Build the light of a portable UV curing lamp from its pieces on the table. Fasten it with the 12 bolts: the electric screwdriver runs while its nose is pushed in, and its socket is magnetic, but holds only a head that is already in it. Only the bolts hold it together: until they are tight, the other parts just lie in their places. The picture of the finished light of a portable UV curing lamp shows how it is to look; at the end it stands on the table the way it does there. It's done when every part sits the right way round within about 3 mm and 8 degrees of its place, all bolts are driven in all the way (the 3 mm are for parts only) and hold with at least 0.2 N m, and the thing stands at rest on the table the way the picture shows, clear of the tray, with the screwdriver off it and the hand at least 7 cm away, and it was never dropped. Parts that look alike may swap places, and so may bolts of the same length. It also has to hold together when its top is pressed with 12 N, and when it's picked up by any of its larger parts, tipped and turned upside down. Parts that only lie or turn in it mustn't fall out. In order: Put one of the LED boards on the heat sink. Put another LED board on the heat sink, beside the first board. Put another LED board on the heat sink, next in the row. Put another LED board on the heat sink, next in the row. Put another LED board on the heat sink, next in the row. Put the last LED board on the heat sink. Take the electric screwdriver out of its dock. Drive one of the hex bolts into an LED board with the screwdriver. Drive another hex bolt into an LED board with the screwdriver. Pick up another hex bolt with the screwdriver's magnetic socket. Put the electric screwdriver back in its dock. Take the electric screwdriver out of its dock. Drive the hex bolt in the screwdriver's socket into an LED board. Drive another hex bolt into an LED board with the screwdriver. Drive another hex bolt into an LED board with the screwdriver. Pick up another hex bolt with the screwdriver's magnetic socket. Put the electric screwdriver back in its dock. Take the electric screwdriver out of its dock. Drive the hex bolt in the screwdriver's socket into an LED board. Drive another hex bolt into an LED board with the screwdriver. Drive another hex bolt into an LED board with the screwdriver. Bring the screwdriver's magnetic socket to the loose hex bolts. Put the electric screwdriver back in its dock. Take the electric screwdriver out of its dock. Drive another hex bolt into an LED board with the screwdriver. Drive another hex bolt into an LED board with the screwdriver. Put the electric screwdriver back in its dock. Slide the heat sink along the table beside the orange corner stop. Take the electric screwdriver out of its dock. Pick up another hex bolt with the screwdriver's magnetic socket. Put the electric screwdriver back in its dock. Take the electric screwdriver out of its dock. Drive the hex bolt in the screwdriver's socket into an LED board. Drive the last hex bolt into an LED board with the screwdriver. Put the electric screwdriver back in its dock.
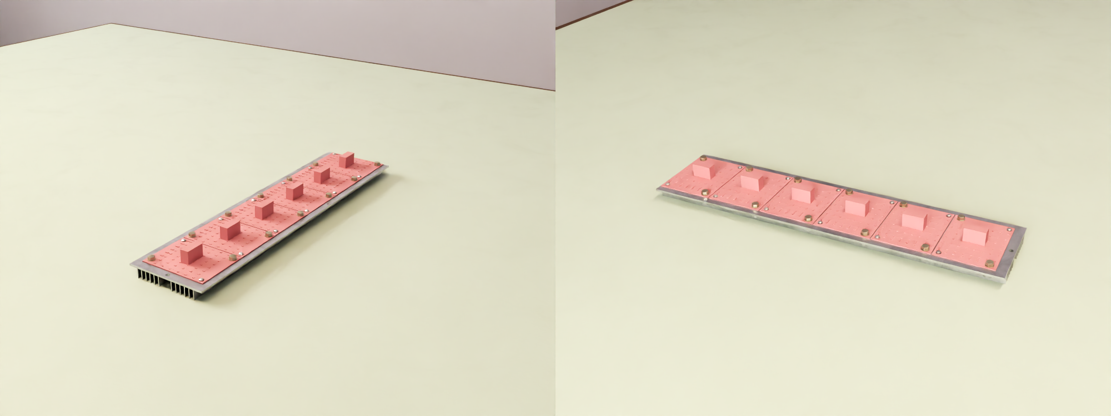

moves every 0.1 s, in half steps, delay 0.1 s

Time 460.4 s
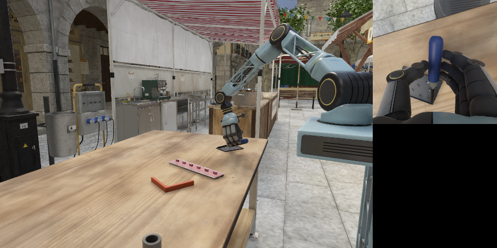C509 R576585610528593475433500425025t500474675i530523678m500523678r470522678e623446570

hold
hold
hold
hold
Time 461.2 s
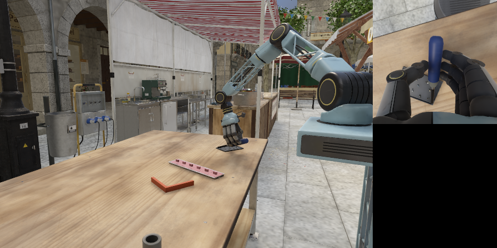C509 R576584610528593475433500425025t500474675i530523678m500523678r470522678e623445570

R516486487
R517484485
R513488487r500486495
R508492491
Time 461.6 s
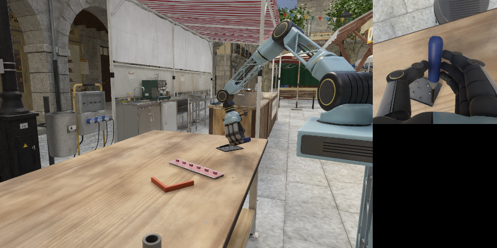C509 R580582607528593475433500425025t500474675i530523678m500523678r470523678e625442568

hold
hold
hold
hold
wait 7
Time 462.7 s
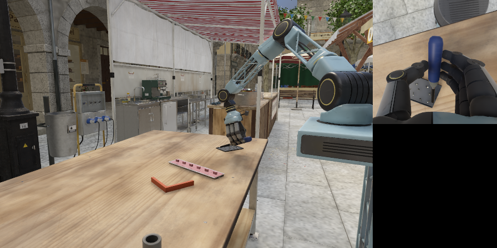C509 R580581606529592475433500425025t500474675i530523678m500523678r470523678e626440568

hold
hold
hold
hold
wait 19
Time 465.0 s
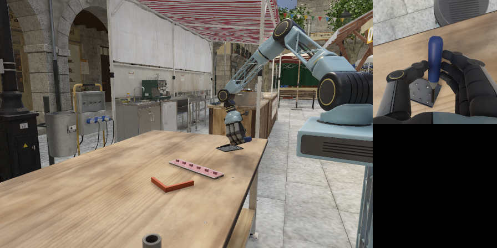C509 R580581606529592475434500425025t500474675i530523678m500523678r470523678e626440568

hold
hold
hold
hold
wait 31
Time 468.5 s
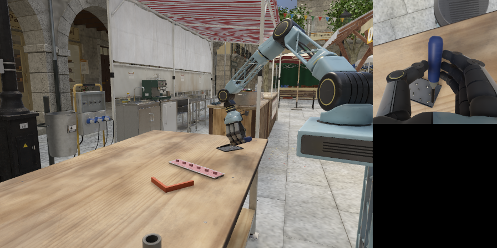C509 R580581606529592475434500425025t500474675i530523678m500523678r470523678e626440568

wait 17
Rr500485495
hold
hold
hold
hold
hold
hold
hold
hold
Rt500524490
hold
hold
hold
hold
hold
hold
hold
hold
hold
hold
hold
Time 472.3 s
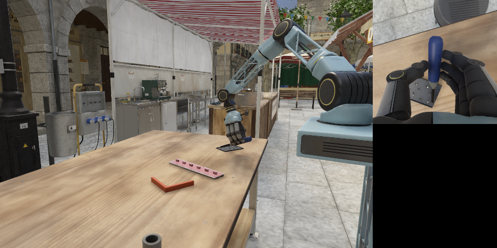C509 R580581606529592475434500425025t500474675i530523678m500523678r470523678e626440568

hold
hold
hold
hold
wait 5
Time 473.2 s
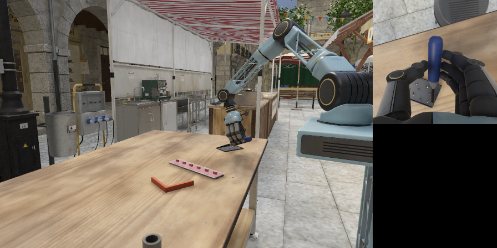C509 R580581606529592475434500425025t500474675i530523678m500523678r470523678e626440568

hold
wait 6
Rr500485494
hold
hold
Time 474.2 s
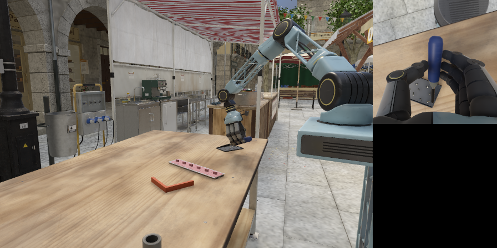C509 R580581606529592475434500425025t500474675i530523678m500523678r470523678e626440568

hold
hold
hold
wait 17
Rr500486495
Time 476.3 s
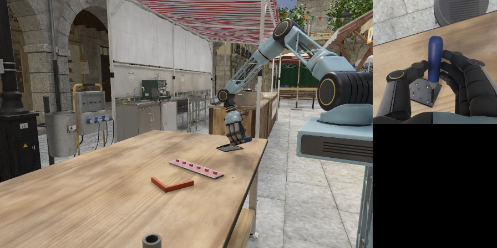C509 R580581606529592475434500425025t500474675i530523678m500523678r470523678e626440568

hold
hold
hold
hold
hold
hold
hold
hold
Rm500486495
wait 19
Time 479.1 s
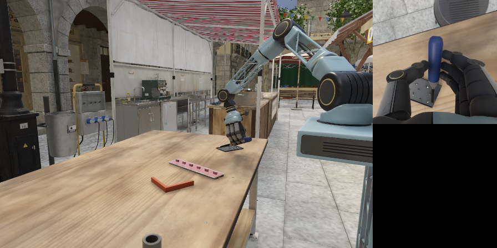C509 R580581606529592475434500425025t500474675i530523678m500523678r470523678e626440568

hold
hold
hold
hold
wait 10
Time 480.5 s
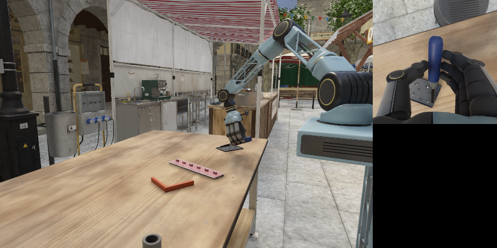C509 R580581606529592475434500425025t500474675i530523678m500523678r470523678e626440568

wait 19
Ri500486495
hold
hold
hold
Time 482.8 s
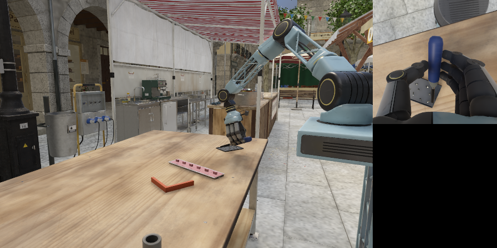C509 R580581606529592475434500425025t500474675i530523678m500523678r470523678e626440568

hold
hold
hold
hold
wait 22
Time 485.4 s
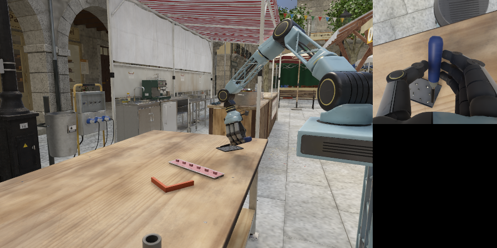C509 R580581606529592475434500425025t500474675i530523678m500523678r470523678e626440568

hold
hold
hold
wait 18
R500496500
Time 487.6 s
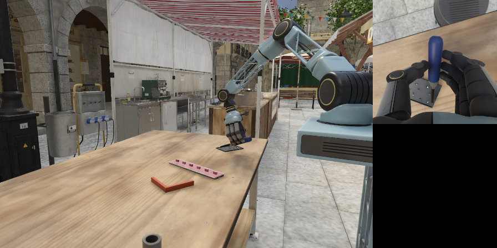C509 R580581606529592475434500425025t500474675i530523678m500523678r470523678e626440568

R497492498
R489482491498502499500
R479470481498504496500
R462456468496510495500e482484488
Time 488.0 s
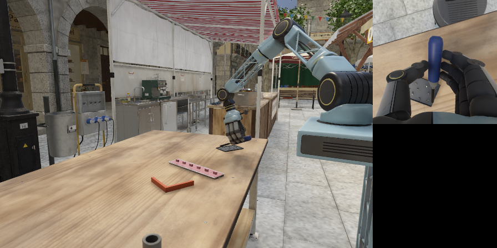C509 R579579605529592474433500426025t500474675i530523678m500523678r470523678e626440567

R445446452493514493500
R433446446488520490500
R421452441484526487500
R415462440479530484500
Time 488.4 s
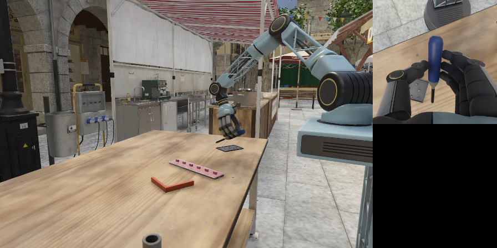C509 R567568595531588465424500435025t500474675i530523678m500523678r470523678e620436564

R414468441477532485500e448536514
R410472448476534486500
R408476454474536488500
R411480461473536490500
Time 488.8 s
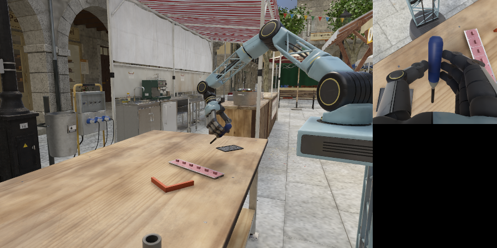C509 R548561582529578444411500455025t500474675i530523678m500523678r470523678e608442566

R416482464472534491500
R421482467472534491500
R424484469473534494500
R427486473473534497500
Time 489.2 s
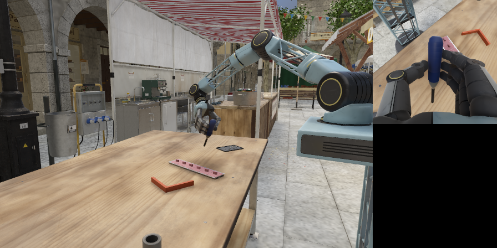C509 R530557574517563424402501478025t500474675i530523678m500523678r470523678e600453569

R432488477475532498500
R435488479474532500500
R439486479473532501500e513540520
R444486483474532502500
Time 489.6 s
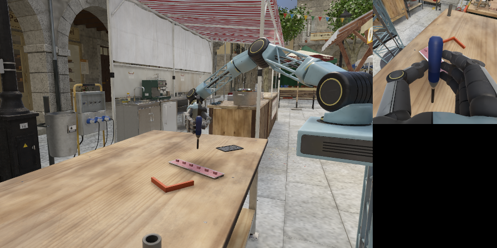C509 R514554569500547412400501501025t500474675i530523678m500523678r470523678e597462572

R451490484476532503500
R454492482477532506500
R459494483477532506500
R462494485477532506500
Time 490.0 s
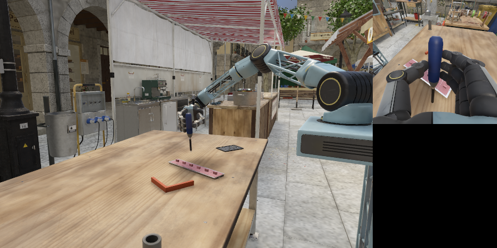C509 R503551565478531408403500523025t500474675i530523678m500523678r470523678e601468576

R463494483477532509500
R469498482479532510500
R473500482479530510500
R476508482482528510500
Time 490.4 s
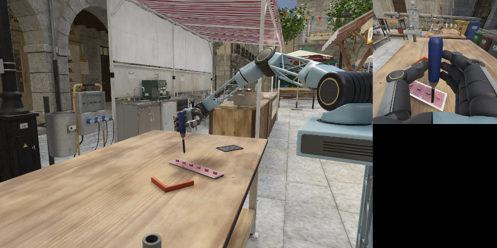C509 R495550561457515411410500543025t500474675i530523678m500523678r470523678e608473579

R477514480485524509500
R481524478487518508500
R484532477491514506500
R486528481495510504500
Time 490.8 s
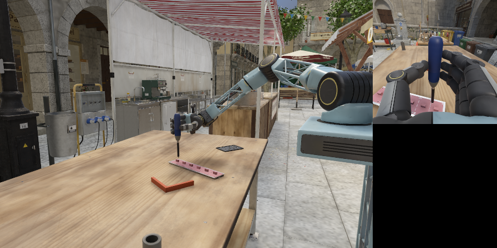C509 R490554557444502417417501556025t500474675i530523678m500523678r470523678e614480582

R491518485
R494510491499502502500
hold
R500500500500502500500
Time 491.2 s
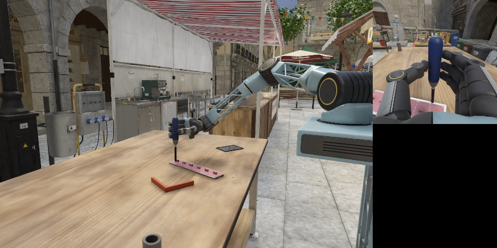C509 R488558554441500419419500559025t500474675i530523678m500523678r470523678e615485583

hold
hold
hold
hold
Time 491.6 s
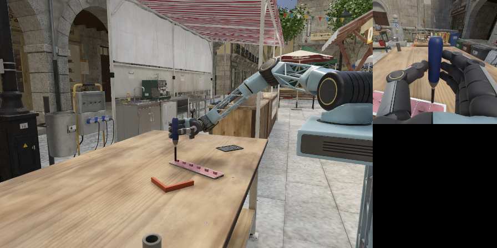C509 R488558554440500420420500560025t500474675i530523678m500523678r470523678e615485583

hold
hold
hold
hold
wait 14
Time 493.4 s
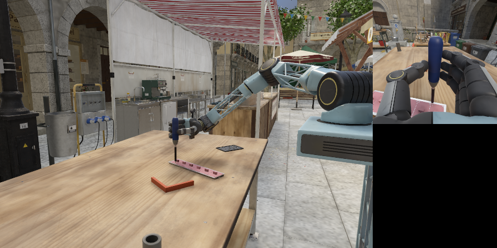C509 R488558554440500420420500560025t500474675i530523678m500523678r470523678e615485583

hold
hold
hold
hold
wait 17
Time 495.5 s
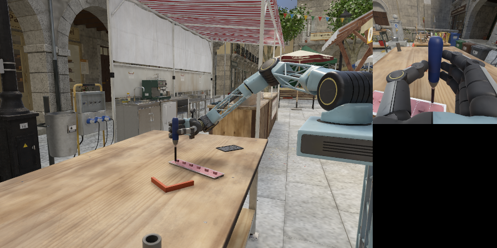C509 R488558554440500420420500560025t500474675i530523678m500523678r470523678e615485583

hold
hold
hold
hold
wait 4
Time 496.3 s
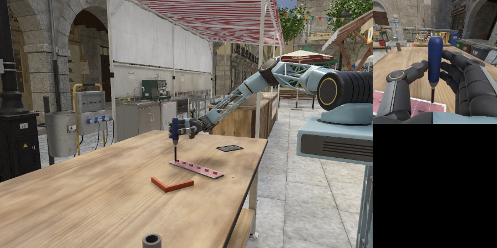C509 R488558554440500420420500560025t500474675i530523678m500523678r470523678e615485583

hold
hold
hold
hold
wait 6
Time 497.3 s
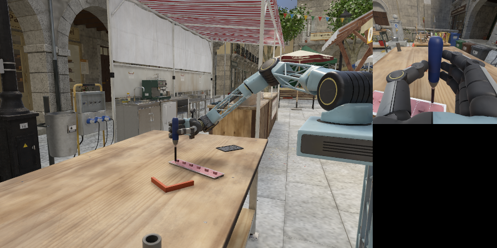C509 R488558554440500420420500560025t500474675i530523678m500523678r470523678e615485583

hold
hold
hold
hold
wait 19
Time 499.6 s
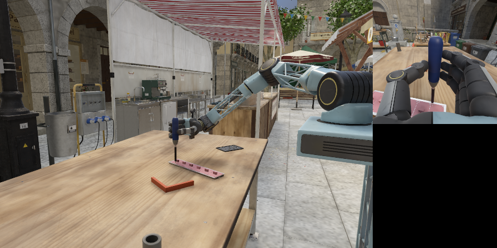C509 R488558554440500420420500560025t500474675i530523678m500523678r470523678e615485583

hold
hold
hold
hold
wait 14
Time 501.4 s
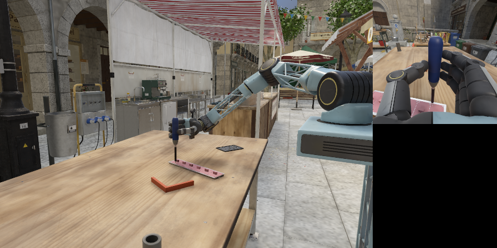C509 R488558554440500420420500560025t500474675i530523678m500523678r470523678e615485583

hold
hold
hold
hold
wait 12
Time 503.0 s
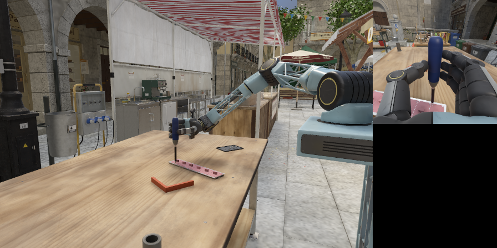C509 R488558554440500420420500560025t500474675i530523678m500523678r470523678e615485583

hold
hold
hold
hold
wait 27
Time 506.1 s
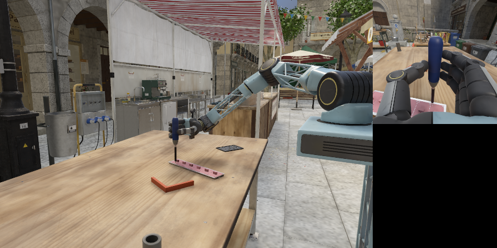C509 R488558554440500420420500560025t500474675i530523678m500523678r470523678e615485583

hold
hold
hold
hold
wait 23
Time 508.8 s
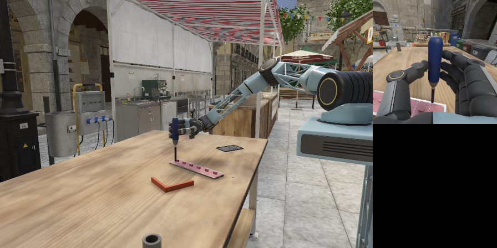C509 R488558554440500420420500560025t500474675i530523678m500523678r470523678e615485583

Rt500525490
hold
hold
hold
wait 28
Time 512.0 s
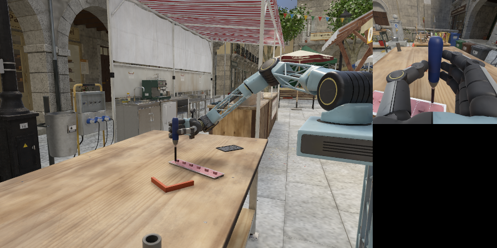C509 R488558554440500420420500560025t500474675i530523678m500523678r470523678e615485583

hold
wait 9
R502500501
R503502502
R503504502
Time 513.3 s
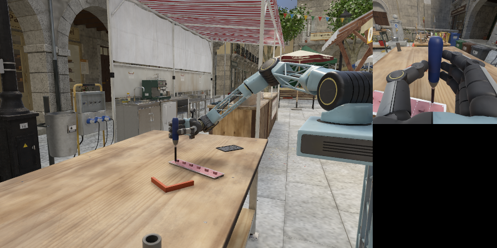C509 R488558554440500420420500560025t500474675i530523678m500523678r470523678e615485583

R503504502
R502504501
R501504498
R501504498
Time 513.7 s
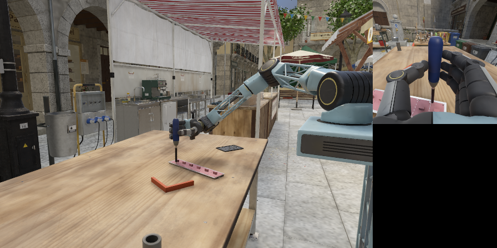C509 R489559555440500420420500560025t500474675i530523678m500523678r470523678e616486584

R500504500
R499504502
hold
R500498500
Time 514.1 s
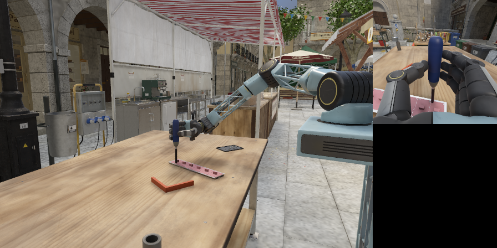C509 R489560555440500420420500560025t500474675i530523678m500523678r470523678e615487584

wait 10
R498502499
R498504499
R498508499
Rr500487496
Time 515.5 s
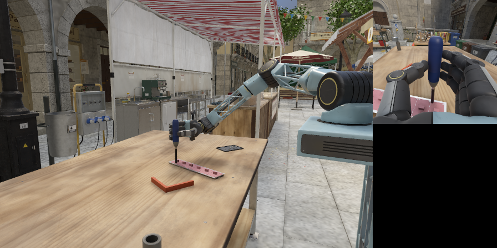C509 R488560555440500420420500560025t500474675i530523678m500523678r470523678e615487584

hold
hold
Ri500485495
R503506499
